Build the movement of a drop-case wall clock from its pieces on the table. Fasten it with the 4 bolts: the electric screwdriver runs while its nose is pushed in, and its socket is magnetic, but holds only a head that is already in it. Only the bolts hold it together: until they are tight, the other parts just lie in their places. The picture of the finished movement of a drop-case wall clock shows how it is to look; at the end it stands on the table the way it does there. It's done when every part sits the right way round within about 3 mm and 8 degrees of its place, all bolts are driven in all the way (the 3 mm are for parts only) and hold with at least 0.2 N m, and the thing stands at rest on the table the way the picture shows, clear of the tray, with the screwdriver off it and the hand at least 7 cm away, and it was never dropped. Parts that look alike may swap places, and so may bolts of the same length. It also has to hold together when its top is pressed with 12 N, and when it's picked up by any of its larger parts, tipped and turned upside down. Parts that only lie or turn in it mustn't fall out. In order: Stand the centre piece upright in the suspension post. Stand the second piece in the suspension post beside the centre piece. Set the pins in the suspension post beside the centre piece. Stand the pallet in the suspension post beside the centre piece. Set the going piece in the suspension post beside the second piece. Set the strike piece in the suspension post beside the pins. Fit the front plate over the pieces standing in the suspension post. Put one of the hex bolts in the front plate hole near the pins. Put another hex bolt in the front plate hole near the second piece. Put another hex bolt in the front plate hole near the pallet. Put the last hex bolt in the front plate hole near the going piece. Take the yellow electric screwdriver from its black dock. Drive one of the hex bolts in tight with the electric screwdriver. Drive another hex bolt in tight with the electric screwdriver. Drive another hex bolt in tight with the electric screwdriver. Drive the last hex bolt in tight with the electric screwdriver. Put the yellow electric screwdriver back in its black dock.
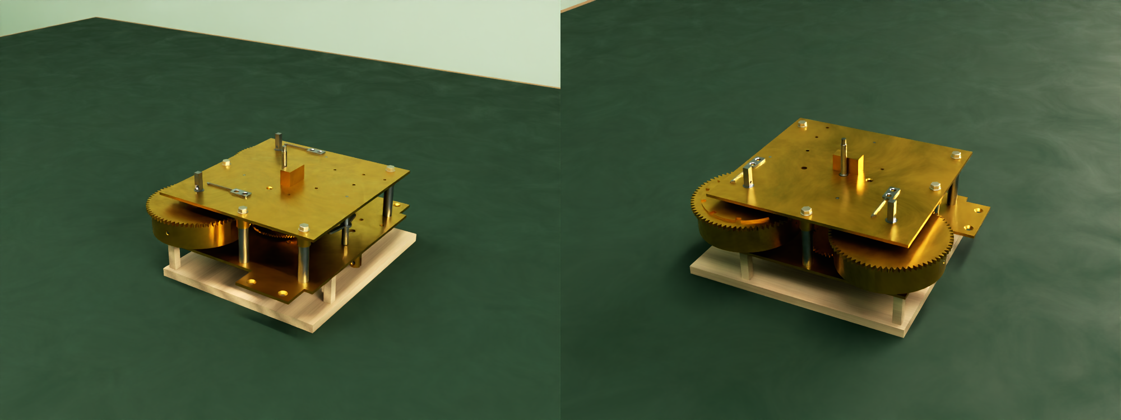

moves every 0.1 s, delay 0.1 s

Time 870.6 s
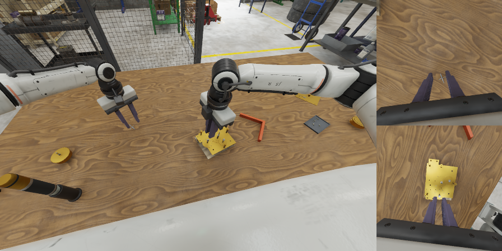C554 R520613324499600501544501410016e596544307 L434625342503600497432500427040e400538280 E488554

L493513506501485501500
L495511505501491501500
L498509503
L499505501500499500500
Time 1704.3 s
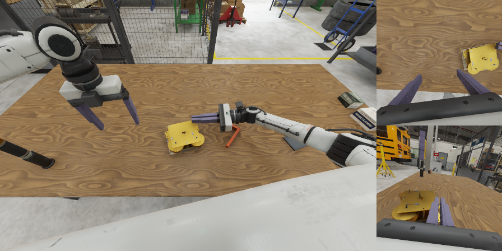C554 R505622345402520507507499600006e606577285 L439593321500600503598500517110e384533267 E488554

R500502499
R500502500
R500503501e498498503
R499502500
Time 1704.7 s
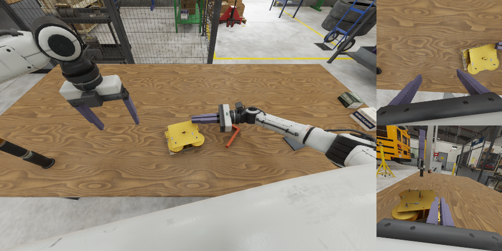C554 R505623345402520507507499600006e606577285 L439593321500600503598500517110e384533267 E488554

R499501500
hold
hold
hold
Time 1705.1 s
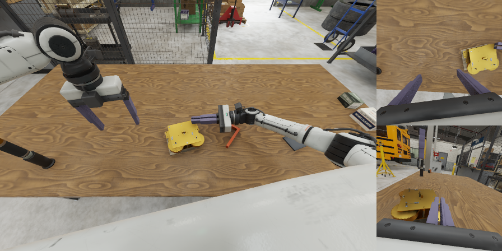C554 R504624345402520507507499600006e606577285 L439593321500600503598500517110e384533267 E488554

hold
hold
hold
hold
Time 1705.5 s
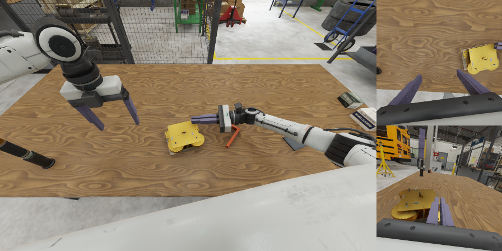C554 R504624345402520507507499600006e606577285 L439593321500600503598500517110e384533267 E488554

hold
hold
hold
hold
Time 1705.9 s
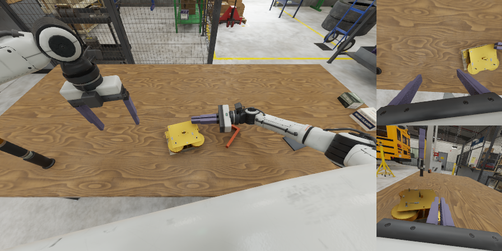C554 R504624345402520507507499600006e606577285 L439593321500600503598500517110e384533267 E488554

hold
hold
hold
hold
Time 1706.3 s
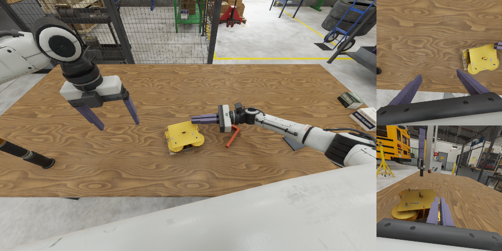C554 R504624345402520507507499600006e606577285 L439593321500600503598500517110e384533267 E488554

hold
hold
hold
hold
hold
hold
hold
hold
hold
hold
hold
hold
hold
hold
hold
hold
hold
hold
hold
hold
hold
hold
hold
hold
hold
hold
hold
hold
hold
hold
hold
hold
hold
hold
hold
hold
hold
hold
hold
hold
hold
hold
hold
hold
hold
hold
hold
hold
hold
hold
hold
hold
hold
hold
hold
hold
hold
hold
hold
hold
hold
hold
hold
hold
hold
hold
hold
hold
hold
hold
hold
hold
hold
hold
hold
hold
hold
hold
hold
hold
hold
hold
hold
hold
hold
hold
hold
hold
hold
hold
hold
hold
hold
hold
hold
hold
hold
hold
hold
hold
hold
hold
hold
hold
hold
hold
hold
hold
hold
hold
hold
hold
hold
hold
hold
hold
hold
hold
hold
hold
hold
hold
hold
hold
hold
hold
hold
hold
hold
hold
hold
hold
hold
hold
hold
hold
hold
hold
hold
hold
hold
hold
hold
hold
hold
hold
hold
hold
hold
hold
hold
hold
hold
hold
hold
R500499500
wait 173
R501500500
R501500501
hold
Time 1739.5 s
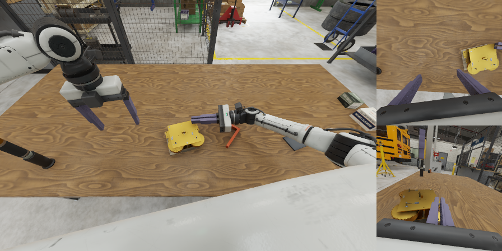C554 R505623345402520507507499600006e606577285 L439593321500600503598500517110e384533267 E488554

hold
hold
hold
R500500500
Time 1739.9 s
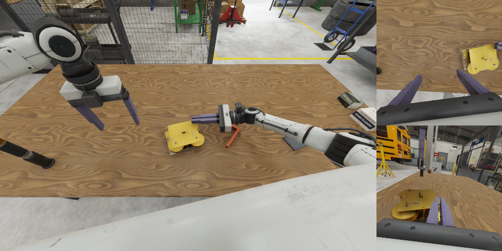C554 R504623345402520507507499600006e606577285 L439593321500600503598500517110e384533267 E488554

hold
hold
hold
hold
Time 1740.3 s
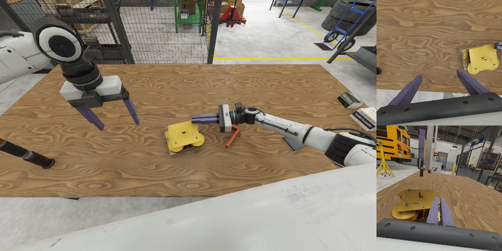C554 R504623345402520507507499600006e606577285 L439593321500600503598500517110e384533267 E488554

R501501499
R501501500
hold
hold
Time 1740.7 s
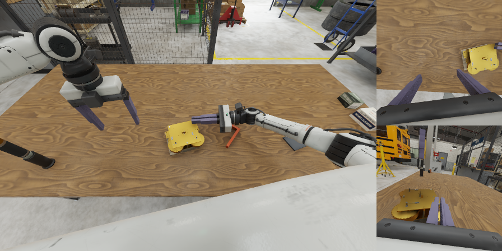C554 R505624345402520507507499600006e606577285 L439593321500600503598500517110e384533267 E488554

hold
hold
hold
hold
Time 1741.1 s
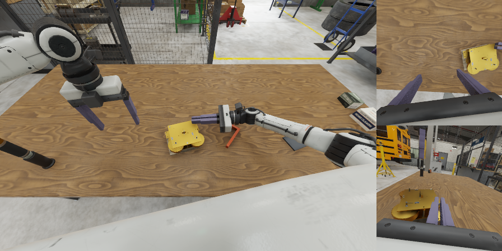C554 R505624345402520507507499600006e606577285 L439593321500600503598500517110e384533267 E488554

hold
hold
hold
hold
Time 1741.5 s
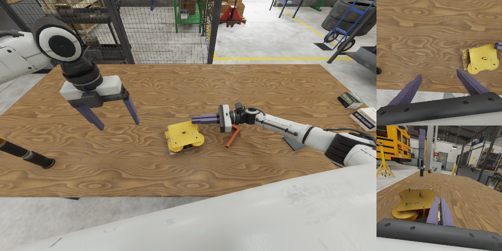C554 R505624345402520507507499600006e606577285 L439593321500600503598500517110e384533267 E488554

hold
hold
hold
hold
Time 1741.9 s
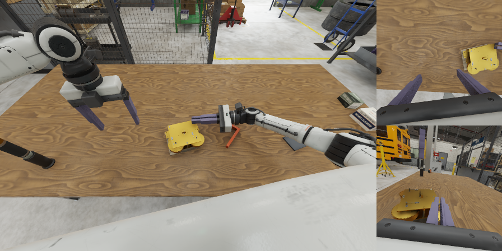C554 R505624345402520507507499600006e606577285 L439593321500600503598500517110e384533267 E488554

hold
hold
hold
hold
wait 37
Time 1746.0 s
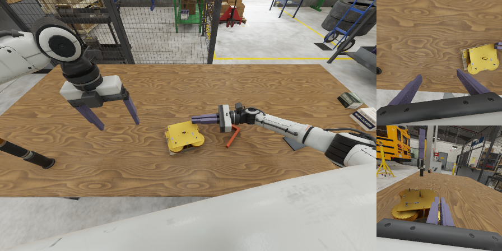C554 R505624345402520507507499600006e606577285 L439593321500600503598500517110e384533267 E488554

hold
hold
hold
hold
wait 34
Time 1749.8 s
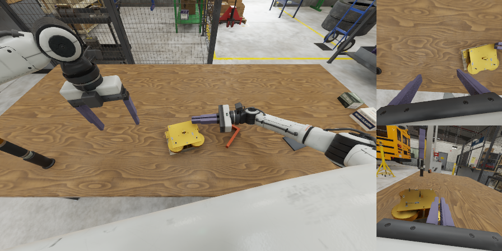C554 R505624345402520507507499600006e606577285 L439593321500600503598500517110e384533267 E488554

hold
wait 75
R499500501
R498500500
hold
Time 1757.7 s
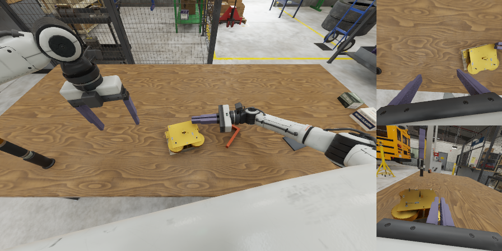C554 R504624345402520507507499600006e606577285 L439593321500600503598500517110e384533267 E488554

R500500499
R502500499
hold
R501500500
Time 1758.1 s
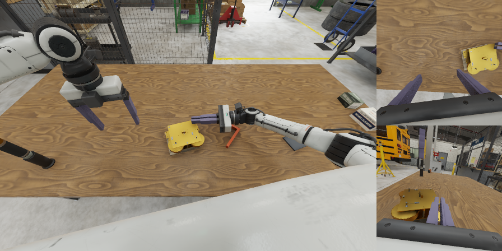C554 R505623344402520507507499600006e606577285 L439593321500600503598500517110e384533267 E488554

R500500501
hold
hold
R499500500
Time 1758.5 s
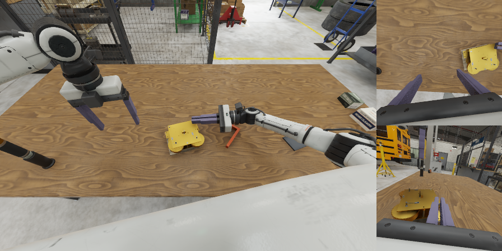C554 R505623345402520507507499600006e606577285 L439593321500600503598500517110e384533267 E488554

hold
hold
R500500499
hold
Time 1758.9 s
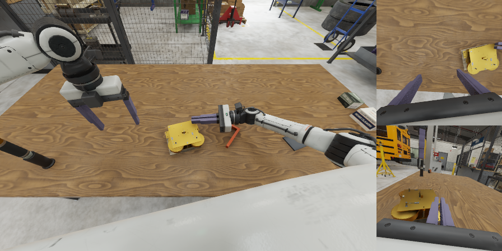C554 R504623345402520507507499600006e606577285 L439593321500600503598500517110e384533267 E488554

hold
hold
hold
hold
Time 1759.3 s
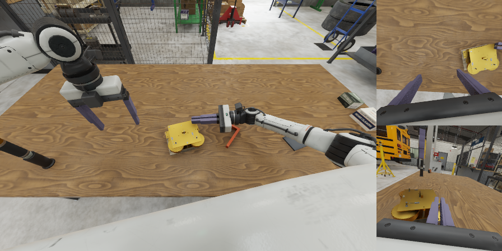C554 R505623344402520507507499600006e606577285 L439593321500600503598500517110e384533267 E488554

hold
hold
hold
hold
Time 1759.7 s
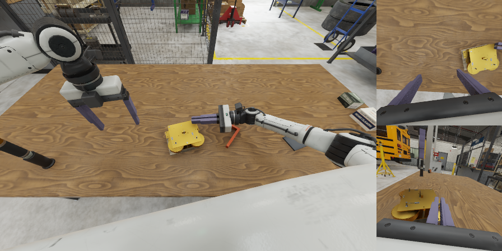C554 R504623344402520507507499600006e606577285 L439593321500600503598500517110e384533267 E488554

hold
hold
hold
hold
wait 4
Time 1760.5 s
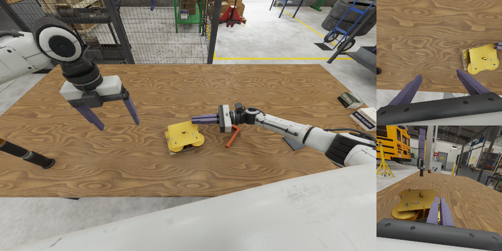C554 R505623344402520507507499600006e606577285 L439593321500600503598500517110e384533267 E488554

hold
hold
hold
hold
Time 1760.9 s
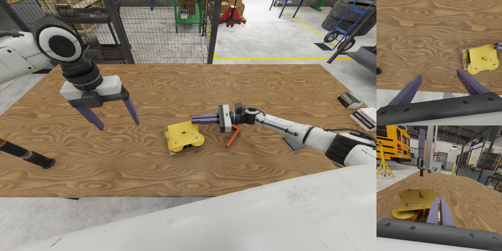C554 R504623344402520507507499600006e606577285 L439593321500600503598500517110e384533267 E488554

hold
hold
hold
hold
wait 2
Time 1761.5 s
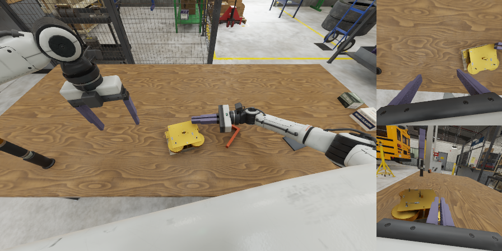C554 R504623344402520507507499600006e606577285 L439593321500600503598500517110e384533267 E488554

hold
hold
hold
hold
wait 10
